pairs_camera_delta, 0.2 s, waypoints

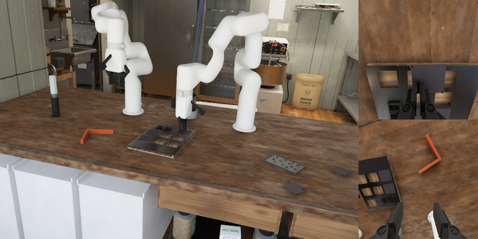R -296 -184 1429, -5 94 35, -87 -21 45, 56. L 16 27 1419, -5 94 34, -36 31 -88, 5. Camera 604, 5 -94 -35

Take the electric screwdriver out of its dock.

R: position x=-31 y=-11 z=+0 rotation rx=-0.9 ry=+15.4 rz=+5.7 | L: position x=-16 y=+3 z=+29 rotation rx=+0.3 ry=+2.8 rz=+1.1 grip=-5
